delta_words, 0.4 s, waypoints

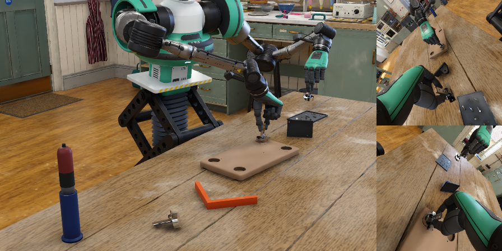R 242 521 1591, -3 100 -5, 69 5 72, 4, tips 15 33 124, 16 59 125, 7 44 65, -10 42 57, -22 41 52. L 446 452 1836, 0 100 0, 48 0 88, 3, tips 15 -34 124, 16 -60 125, 7 -44 66, -10 -42 58, -22 -41 53. Base. Camera 594, 0 31 95, 100 1 0

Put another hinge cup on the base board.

R right 1 down 3 away 1 tipaway 1 tipright 1 close 4t500507498i501494499m500500500r499500500l500499500 L right 0 tipaway 0 close 3t500493498i501507498m500500500r500500500l501500500 B500500500
